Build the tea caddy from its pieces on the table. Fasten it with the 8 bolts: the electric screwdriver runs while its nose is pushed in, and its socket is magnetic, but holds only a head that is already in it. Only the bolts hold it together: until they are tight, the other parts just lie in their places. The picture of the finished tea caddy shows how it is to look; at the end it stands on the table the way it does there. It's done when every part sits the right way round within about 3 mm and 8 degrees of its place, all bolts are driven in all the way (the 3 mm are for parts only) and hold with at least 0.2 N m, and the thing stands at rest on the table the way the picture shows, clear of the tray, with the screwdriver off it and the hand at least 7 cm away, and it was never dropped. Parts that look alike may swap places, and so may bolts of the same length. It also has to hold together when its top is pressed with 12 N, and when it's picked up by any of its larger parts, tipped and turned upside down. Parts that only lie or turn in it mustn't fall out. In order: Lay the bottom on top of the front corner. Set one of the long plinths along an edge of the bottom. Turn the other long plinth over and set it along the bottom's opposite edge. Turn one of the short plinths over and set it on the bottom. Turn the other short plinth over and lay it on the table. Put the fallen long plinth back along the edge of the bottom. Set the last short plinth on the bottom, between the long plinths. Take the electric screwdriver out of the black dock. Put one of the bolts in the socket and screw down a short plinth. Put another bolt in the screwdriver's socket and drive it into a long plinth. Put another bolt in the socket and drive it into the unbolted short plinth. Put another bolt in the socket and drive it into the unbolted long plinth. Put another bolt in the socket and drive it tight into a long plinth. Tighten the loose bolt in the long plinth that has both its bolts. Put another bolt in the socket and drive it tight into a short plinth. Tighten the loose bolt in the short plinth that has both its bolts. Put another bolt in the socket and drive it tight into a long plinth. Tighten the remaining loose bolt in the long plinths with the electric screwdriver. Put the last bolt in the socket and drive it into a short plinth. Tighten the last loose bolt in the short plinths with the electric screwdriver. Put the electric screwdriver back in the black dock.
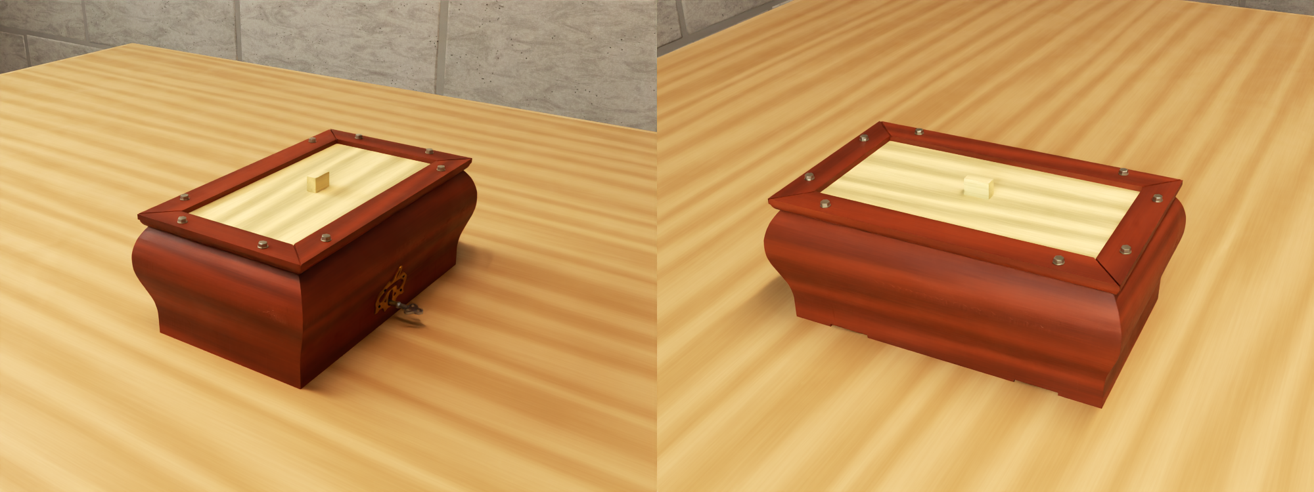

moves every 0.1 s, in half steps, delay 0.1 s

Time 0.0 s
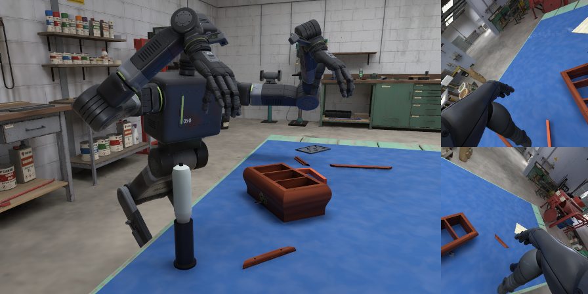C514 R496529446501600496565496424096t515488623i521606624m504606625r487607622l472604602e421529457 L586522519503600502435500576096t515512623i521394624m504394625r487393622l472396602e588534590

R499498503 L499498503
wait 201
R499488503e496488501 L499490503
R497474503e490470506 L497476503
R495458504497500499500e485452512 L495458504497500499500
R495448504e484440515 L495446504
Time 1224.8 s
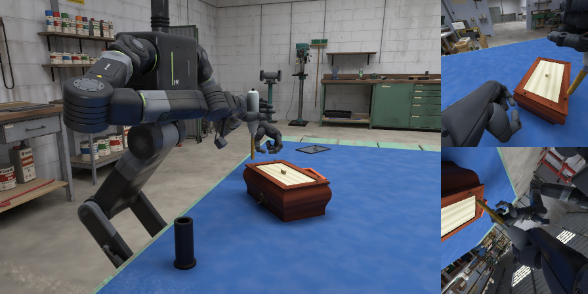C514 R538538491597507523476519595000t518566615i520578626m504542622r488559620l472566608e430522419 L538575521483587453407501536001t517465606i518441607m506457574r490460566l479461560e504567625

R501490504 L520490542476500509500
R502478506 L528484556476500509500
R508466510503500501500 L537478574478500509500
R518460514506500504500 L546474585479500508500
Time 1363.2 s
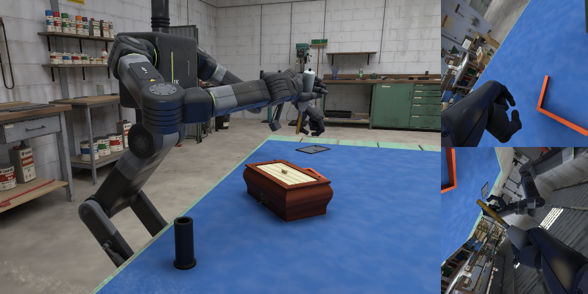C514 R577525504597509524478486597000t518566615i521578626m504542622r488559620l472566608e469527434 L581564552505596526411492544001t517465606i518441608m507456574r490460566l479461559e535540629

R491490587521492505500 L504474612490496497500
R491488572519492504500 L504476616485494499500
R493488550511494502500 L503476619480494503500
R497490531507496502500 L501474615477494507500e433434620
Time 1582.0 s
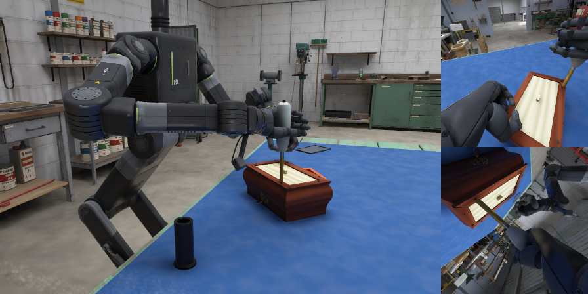C514 R553543452600507505494519598000t518567615i521578626m505542621r488559620l472566608e430527422 L546568500484588455406501535002t517466607i518441608m506457574r490460566l479461559e514566601

R501504502
R501504502
R501504502m501492495
hold
hold
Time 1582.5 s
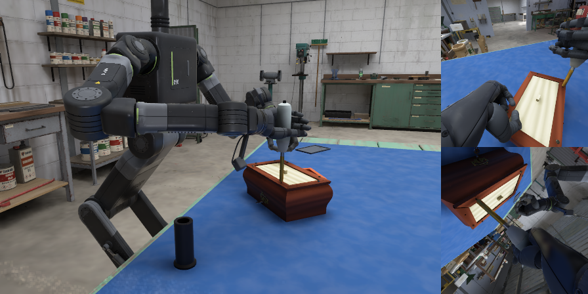C514 R553544452600508505494518598000t518567615i521578626m505542622r488559620l472566608e430527422 L546568500484588455406501535002t517466607i518441608m506457574r490460566l479461559e514566601

Rm501493497
R501504502
hold
hold
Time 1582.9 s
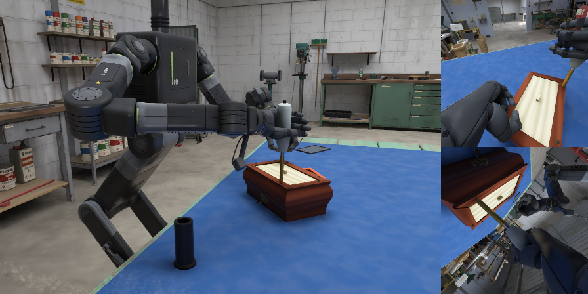C514 R554544452600508505494518598000t518567615i521578626m504542622r488559620l472566608e430527422 L546568500484588455406501535002t517466607i518441608m506457574r490460566l479461559e514566601

R499504503m501492495
hold
R499506503
hold
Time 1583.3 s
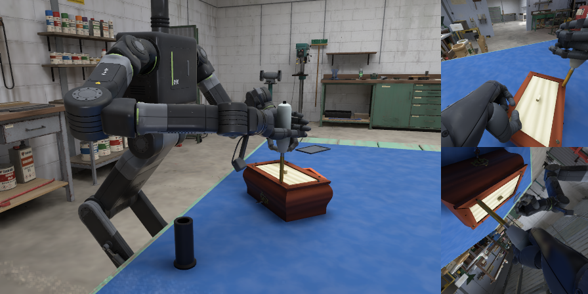C514 R553544452600508505494518598000t518567615i521578626m505542621r488559620l472566608e430527422 L546568500484588455406501535002t517466607i518441608m506457574r490460566l479461559e514566601

Rm501493497
hold
R499504503
Rm501492495
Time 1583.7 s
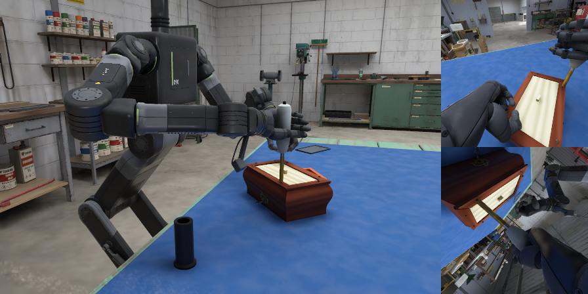C514 R553544452600508505494518598000t518567615i521578626m504542622r488559620l472566608e430527422 L546568500484588455406501535002t517466607i518441608m506457574r490460566l479461559e514566601

hold
hold
R501506504m501493497
hold
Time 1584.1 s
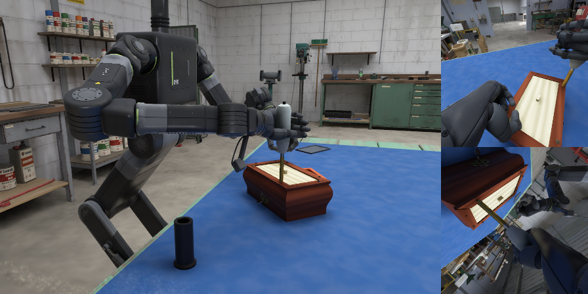C514 R553544452600508505494518598000t518567615i521578626m505542621r488559620l472566608e430528422 L546568500484588455406501535002t517466607i518441608m506457574r490460566l479461559e514566601

hold
Rm501492495
hold
hold
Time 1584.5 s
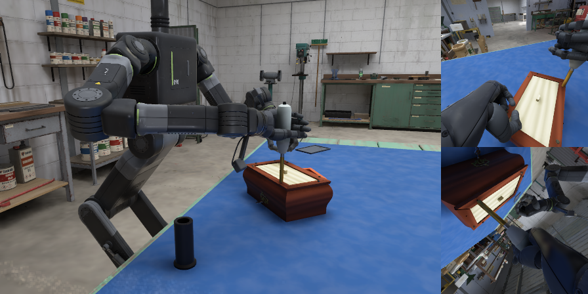C514 R553544452600508505494519598000t518567615i521578626m505542622r488559620l472566608e430528422 L546568500484588455406501535002t517466607i518441608m506457574r490460566l479461559e514566601

Rm501493497
hold
hold
R500506504m501492495l499500500
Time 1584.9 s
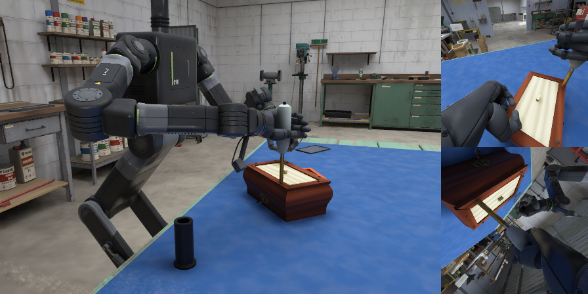C514 R553544452600508505494519598000t518567615i521578626m504542622r488559620l472566608e430528422 L546568500484588455406501535002t517466607i518441608m506457574r490460566l479461559e514566601

hold
hold
Rm501493497l501499500
R499506503
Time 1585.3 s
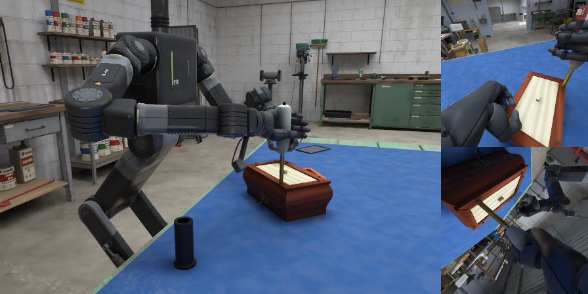C514 R553545452600508505494519598000t518567615i521578626m505542621r488559620l471567608e430528422 L546568500484588455406501535002t517466607i518441608m506457574r490460566l479461559e514566601

hold
hold
R501506502m501492495
hold
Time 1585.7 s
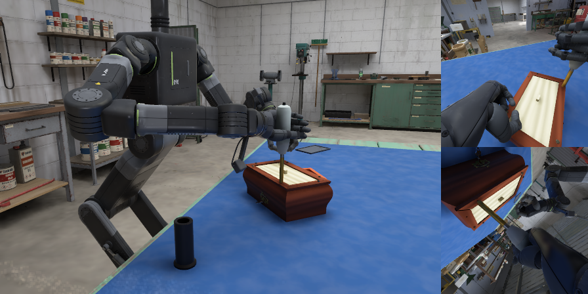C514 R553545452600508505494519598000t518567615i521578626m504542622r488559620l472566608e430528422 L546568500484588455406501535002t517466607i518441608m506457574r490460566l479461559e514566601

hold
R501506502
Rm501493497
R501508502
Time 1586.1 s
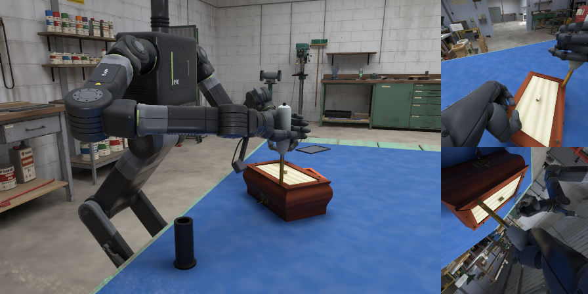C514 R553545452600508505494518598000t518567615i521578626m505542621r488559620l472566608e430528423 L546568500484588455406501535002t517466607i518441608m506457574r490460566l479461559e514566601

hold
Rm501492495
hold
hold
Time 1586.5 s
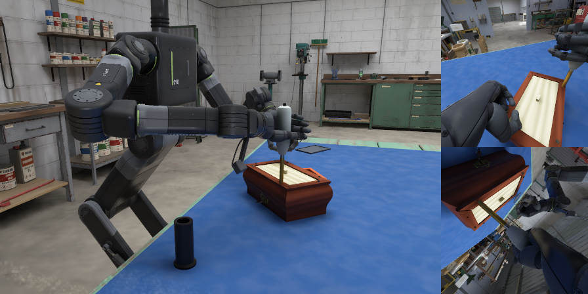C514 R553545452600508505494518598000t518567615i521578626m505542622r488559620l472566608e430528423 L546568500484588455406501535002t517466607i518441608m506457574r490460566l479461559e514566601

Rm501493497
hold
Rt502518488
Rm501492496
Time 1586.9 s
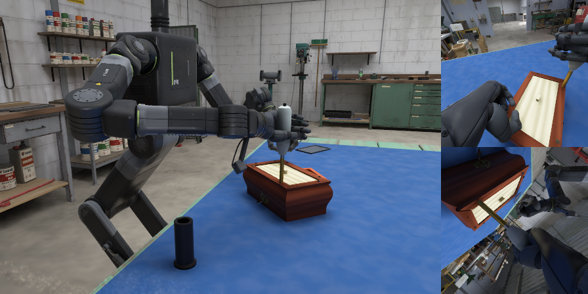C514 R554545452600508505494518598000t518567615i521578626m504542622r488559620l472566608e430528423 L546568500484588455406501535002t517466607i518441608m506457574r490460566l479461559e514566601

Rm501492495
hold
hold
hold
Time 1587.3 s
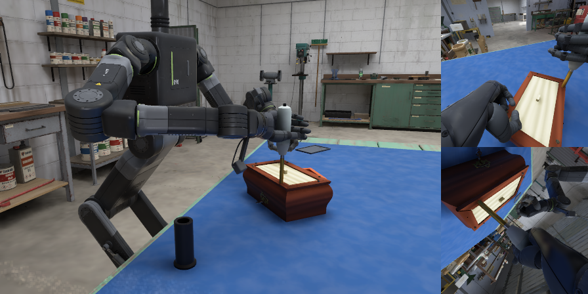C514 R554545452600508505494518598000t518567615i521578626m505542621r488559620l472566608e430528423 L546568500484588455406501535002t517466607i518441608m506457574r490460566l479461559e514566601

Rm501493497
hold
hold
Rm501492496
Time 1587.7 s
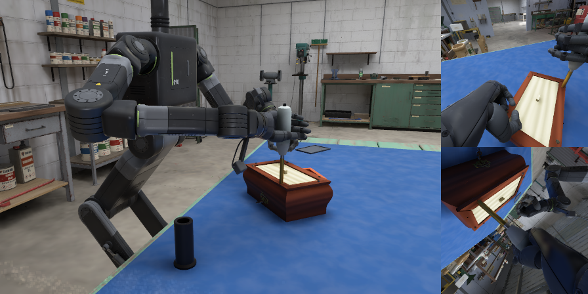C514 R553545452600508505494518598000t518567615i521578626m504542622r488559620l472566608e430528423 L546568500484588455406501535002t517466607i518441608m506457574r490460566l479461559e514566601

hold
Rm501492495
hold
hold
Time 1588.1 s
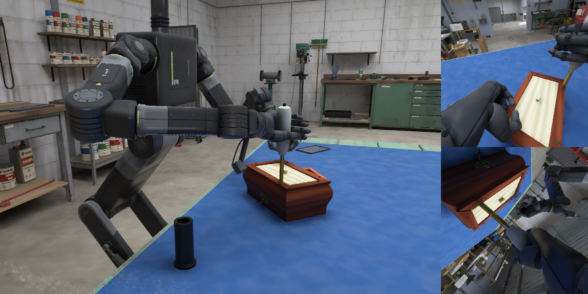C514 R553545452600508505493518598000t518566615i521578626m505542622r488559620l472566608e430528423 L546568500484588455406501535002t517466607i518441608m506457574r490460566l479461559e514566601

hold
Rm501493497
hold
Rm501493496
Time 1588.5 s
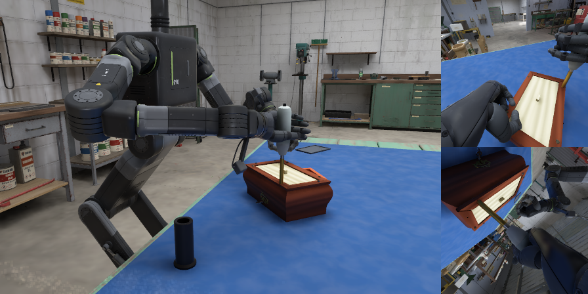C514 R553545452600508505494518598000t518566615i521578626m504542622r488559620l472566608e430528423 L546568500484588455406501535002t517466607i518441608m506457574r490460566l479461559e514566601

hold
hold
hold
hold
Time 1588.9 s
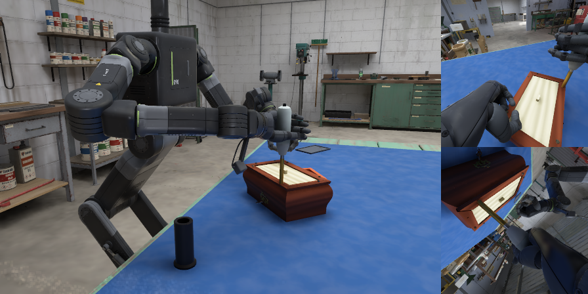C514 R553546452600508505494518598000t518566615i521578626m504542621r488559620l472566608e430528423 L546568500484588455406501535002t517466607i518441608m506457574r490460566l479461559e514566601

hold
hold
hold
Rl501500500
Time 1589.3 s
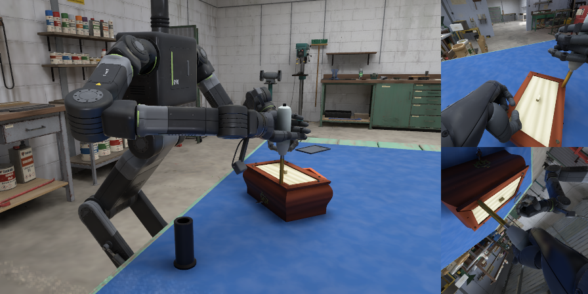C514 R553545452600508505494518598000t518566615i521578626m504542621r488559620l472566608e430528423 L546568500484588455406501535002t517466607i518441608m506457574r490460566l479461559e514566601

hold
hold
hold
hold
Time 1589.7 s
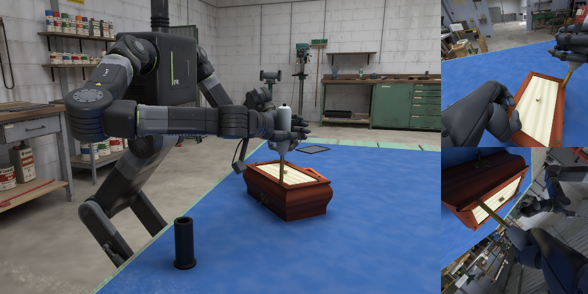C514 R553546452600508505494518598000t518566615i521578626m504542621r488559620l472566608e430528423 L546568500484588455406501535002t517466607i518441608m506457574r490460566l479461559e514566601

hold
hold
hold
Rm501494497
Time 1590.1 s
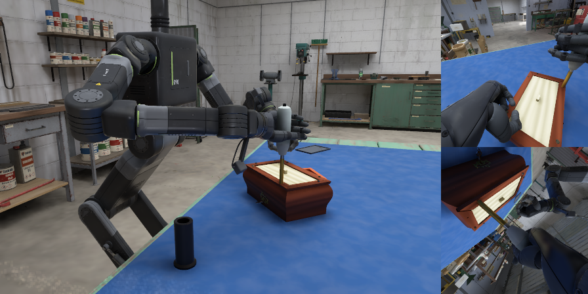C514 R553546452600508505494518598000t518566615i521578626m504542621r488559620l472566608e430528423 L546568500484588455406501535002t517466607i518441608m506457574r490460566l479461559e514566601

hold
hold
hold
Rl499500500
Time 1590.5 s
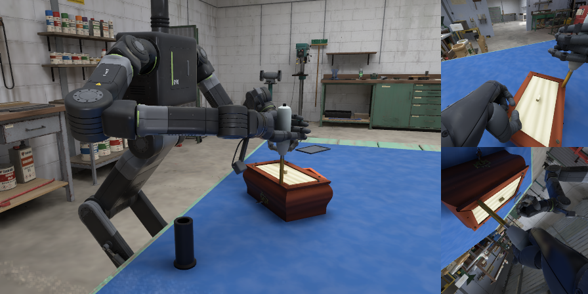C514 R553545452600508505494518598000t518566615i521578626m504542621r488559620l472566608e430528423 L546568500484588455406501535002t517466607i518441608m506457574r490460566l479461559e514566601

hold
hold
hold
hold
Rl501499500
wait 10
R500500504
R500496504m501494497
R500492504
R500488504
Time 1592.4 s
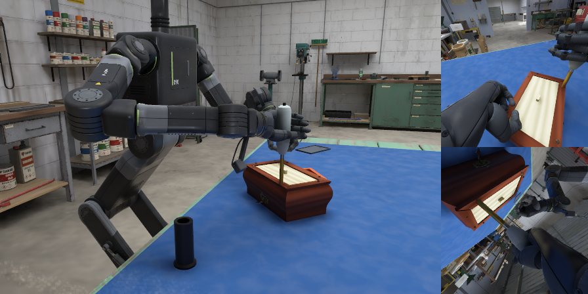C514 R553545452600508505494519598000t518566615i521578626m504542622r488559620l472566608e430528422 L546568500484588455406501535002t517466607i518441608m506457574r490460566l479461559e514566601

R500482504
R499474503
R497470503t502519487m501493496
R497476503
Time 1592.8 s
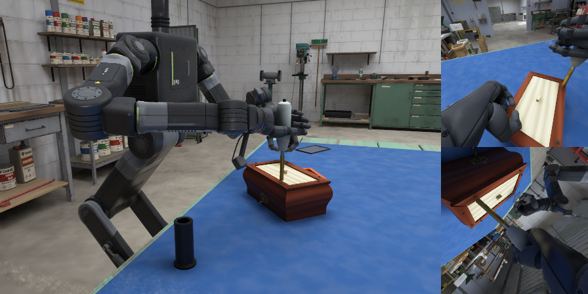C514 R553541452600507505494519598000t518567615i521578626m504542622r488559620l472566608e429526422 L546568500484588455406501535002t517466607i518441608m506457574r490460566l479461559e514566601

R498482501m501493497
R500488500m501494497
hold
Rm501493496
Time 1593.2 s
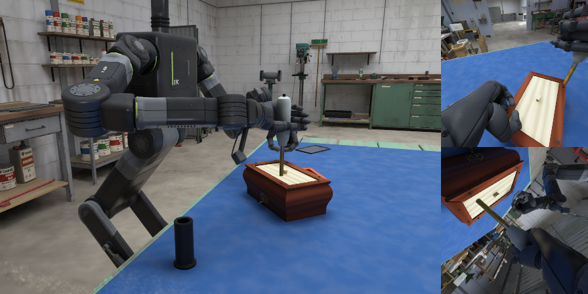C514 R553539452600507505494519598000t518567615i521578626m504542622r488559620l472566608e429525421 L546568500484588455406501535002t517466607i518441608m506457574r490460566l479461559e514566601

Rm501492496
hold
Rm501494497
hold
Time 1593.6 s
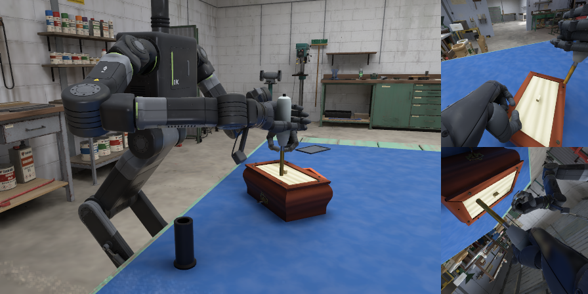C514 R553539452600507505494519598000t518567615i521578626m505542622r488559620l472566608e429525421 L546568500484588455406501535002t517466607i518441608m506457574r490460566l479461559e514566601

hold
Rm501492496
hold
hold
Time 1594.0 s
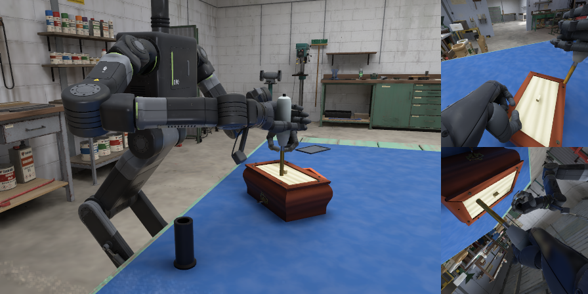C514 R553539452600507505494519598000t518567615i521578626m505542622r488559620l472566608e429525421 L546568500484588455406501535002t517466607i518441608m506457574r490460566l479461559e514566601

Rm501493497
hold
Rm501493496
Rt502518488m501492495
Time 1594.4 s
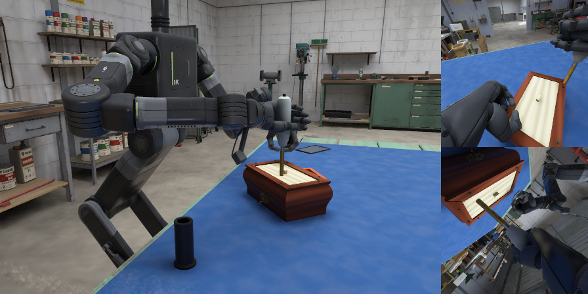C514 R553539452600507505494519598000t518567615i521578626m504543623r488559620l472566608e429525421 L546568500484588455406501535002t517466607i518441608m506457574r490460566l479461559e514566601

hold
hold
Rm500494497
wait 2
Rl501500500
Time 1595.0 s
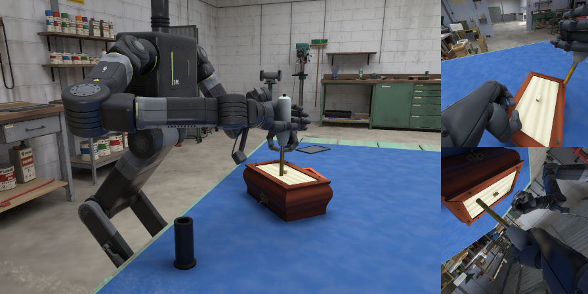C514 R553539452600507505494519598000t519566616i521578626m505543622r488559620l473566608e429525421 L546568500484588455406501535002t517466607i518441608m506457574r490460566l479461559e514566601

Rt500519488
hold
hold
Rt501520486
hold
hold
Rt500518488
hold
Rm500493496
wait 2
Rm501491495
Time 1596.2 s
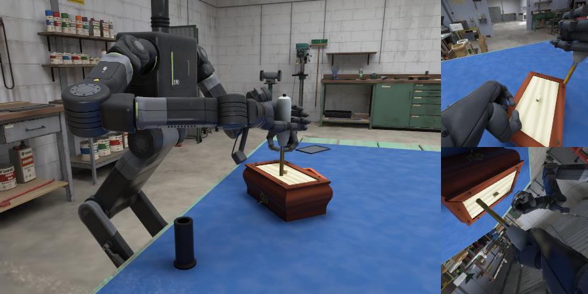C514 R553539452600507505494519598000t518567615i521578626m505542622r488559620l473566608e429525421 L546568500484588455406501535002t517466607i518441608m506457574r490460566l479461559e514566601

Rl499500500
Rm501492496
Rm501494497
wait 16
Rl501500500
hold
hold
hold
hold
hold
Rl499500500
hold
L497496503
R500492504500494500500l500499500 L490494506498498501500
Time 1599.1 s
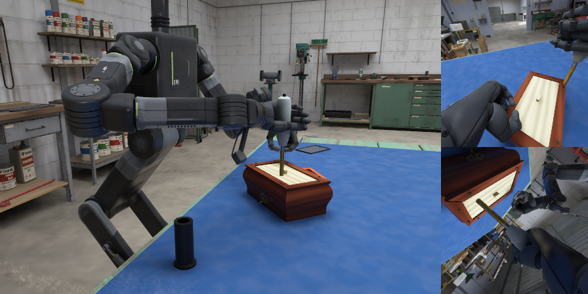C514 R553539452600507505494519598000t518566615i521578626m504542622r488559620l471566608e429525421 L546568500484588455406501535002t517466607i518441608m506457574r490460566l479461559e514566601

R499488509500488500500 L479492512494494500500
R496482517498482501500 L463492521492490501500
R490480530498480501500 L449496528490488502500
R484478547498482501500 L434502534488484502500e444530532
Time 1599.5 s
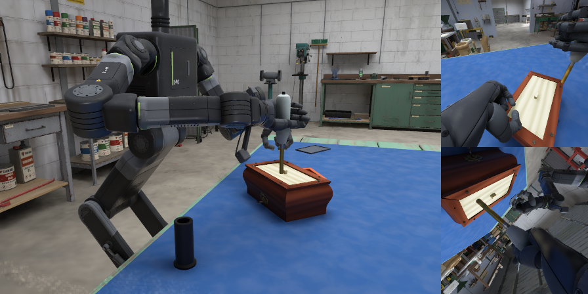C514 R553537456599506515484519597000t518566615i521578626m504542622r488559620l471566608e431525422 L540566503486585449405502530002t517466607i518441608m506457574r490460566l479461559e508569604

R477482562501486502500 L424512538486482503500
R470488573501492502500 L423524538486480503500
R466494579 L429534534486482503500
R465498582498498501500 L441540529488486502500
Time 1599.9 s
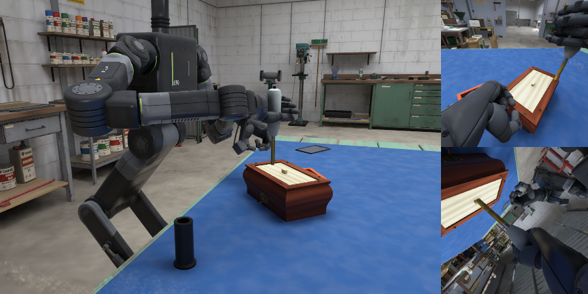C514 R547535470597506522477519596000t518566615i521578626m504542622r488559620l471566608e430524421 L525571510491579440401502516002t517466607i518441608m506457574r490460566l479461559e491575613

R466498584 L455536523493490503500
R466500584 L472526517494494502500
R468504579 L483516511496496501500e477500519
R474512561t501519487
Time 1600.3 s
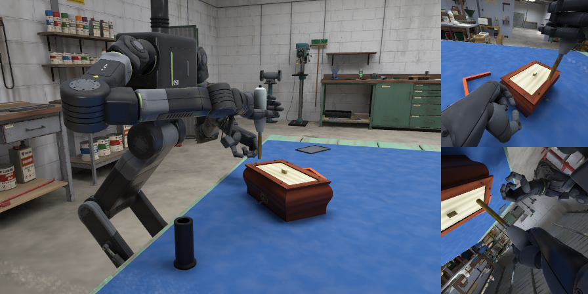C514 R540536486597506522477520595000t518566615i521578626m504542622r488559620l471566608e429522420 L518577514494577436401501511002t517466607i518441608m506457574r490460566l479461559e481576620

R483516541
R492520523m501494497
R498520511
R498516505
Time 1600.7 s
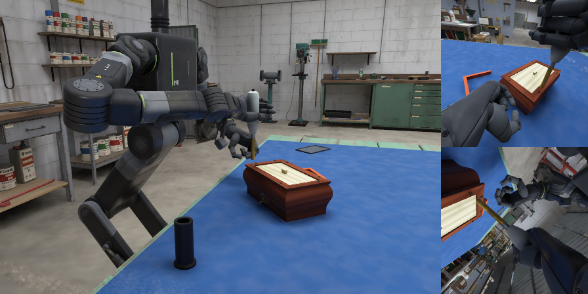C514 R538540492597506522477520595000t518567615i521578626m505542622r488559620l471566608e430524421 L518577514494577436401501511002t517466607i518441608m506457574r490460566l479461559e481576620

R499508503l501500500
hold
hold
hold
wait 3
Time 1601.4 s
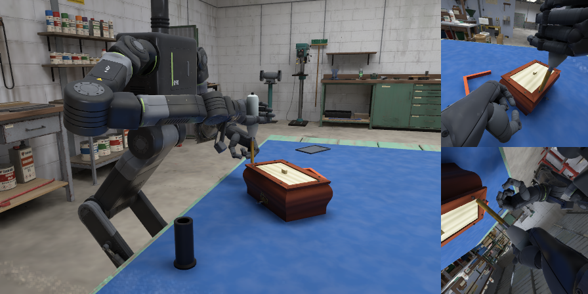C514 R537541492597506522477520595000t518566616i521578626m505542622r488559620l472566608e429524421 L518577514494577436401501511002t517466607i518441608m506457574r490460566l479461559e481576620

hold
hold
Rt502519488
hold
Rt502519487l499500500
Rt502521486
hold
hold
hold
Rl501499500
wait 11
Rm501494497
hold
hold
Rm501493496
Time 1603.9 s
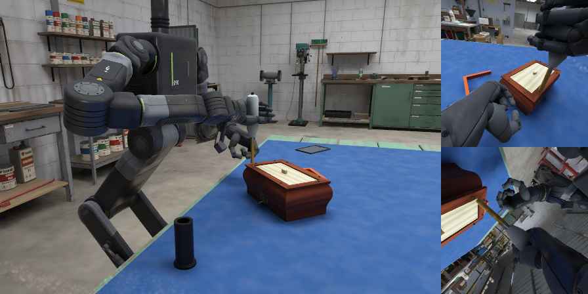C514 R537541492597506522477520595000t518565616i521578626m504542622r488559620l472565608e429524421 L518577514494577436401501511002t517466607i518441608m506457574r490460566l479461559e481576620

hold
Rm501494497
hold
Rm500494498
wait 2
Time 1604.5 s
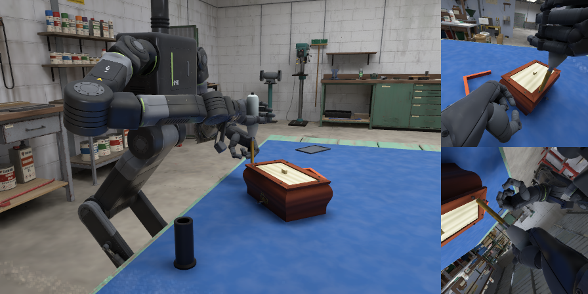C514 R537541492597506522477520595000t518565616i521578626m505543623r488559620l472565608e429524421 L518577514494577436401501511002t517466607i518441608m506457574r490460566l479461559e481576620

Rm500493496
hold
hold
Rm501492495
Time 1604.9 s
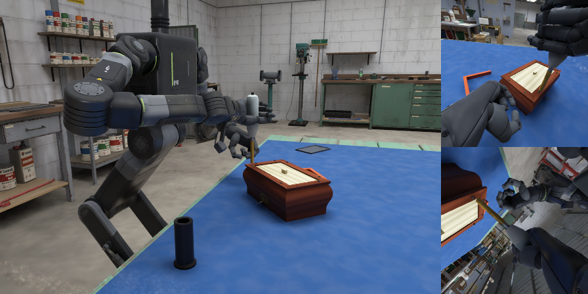C514 R537541492597506522477520595000t518566616i521578626m504543622r488559620l472565608e429524421 L518577514494577436401501511002t517466607i518441608m506457574r490460566l479461559e481576620

Rm501491495
Rm501492496
Rm501494497
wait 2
Rm501493496
